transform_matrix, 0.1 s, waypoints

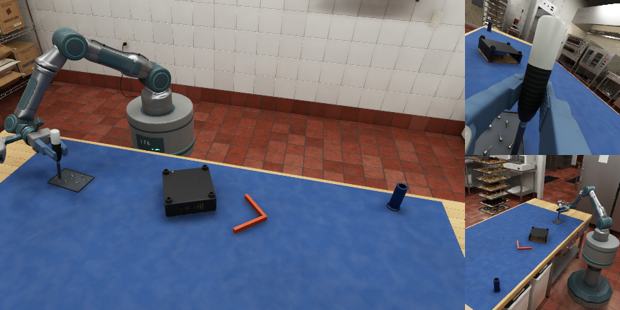R 622 -131 145, 40 91 -12, 91 -39 12, 26. Base. Camera 1429 695 884, -79 -17 -59, -23 97 3
matrix: -0.069 0.913 0.403 0.622 0.155 -0.389 0.908 -0.131 0.985 0.125 -0.115 0.145; gripper: 0.026
base: 0.000 0.000 0.000

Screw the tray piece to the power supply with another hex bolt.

matrix: -0.290 0.936 0.199 0.589 0.308 -0.106 0.946 -0.107 0.906 0.335 -0.257 0.136; gripper: 0.000
